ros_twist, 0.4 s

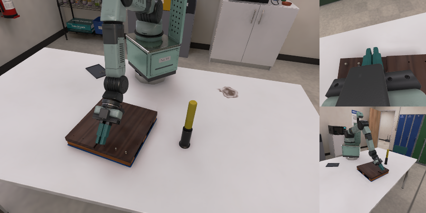R 478 421 94, 57 53 -62, 68 -73 0, 6. Camera 597 930 684, -45 -62 -65, -83 55 5

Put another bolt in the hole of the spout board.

twist: {linear: {x: 0.001, y: -0.001, z: -0.008}, angular: {x: 0.00, y: 0.00, z: 0.00}}
gripper: {position: 0.003}
